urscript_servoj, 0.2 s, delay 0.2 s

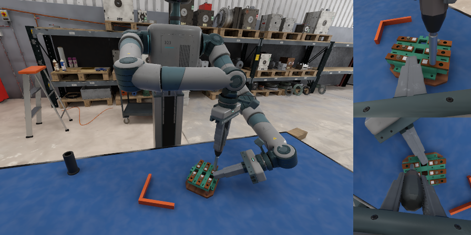R joints 77 7 -84 83 -103 92 44, 613 56 184, 0 0 -100, 51 -86 0, 31. L joints 47 12 -34 42 -88 93 -102, 651 43 62, -30 -82 -48, -94 35 -1, 0. Torso joints 773. Base. Camera 1069 -253 551, -86 24 -44, 25 97 4
servoj([1.3521, 0.1222, -1.4736, 1.4404, -1.7988, 1.6117, 0.7628]) # right
rq_move(194) # right
servoj([0.8279, 0.2035, -0.5882, 0.7309, -1.5404, 1.6247, -1.7728]) # left
rq_move(255) # left
set_torso([0.773])
set_base([0.000, 0.000, 0.0000])

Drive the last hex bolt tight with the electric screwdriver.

servoj([1.3434, 0.1227, -1.4786, 1.4357, -1.8051, 1.6029, 0.7591]) # right
rq_move(213) # right
servoj([0.8277, 0.2015, -0.5938, 0.7237, -1.5493, 1.6206, -1.7745]) # left
set_base([0.000, 0.000, -0.0002])
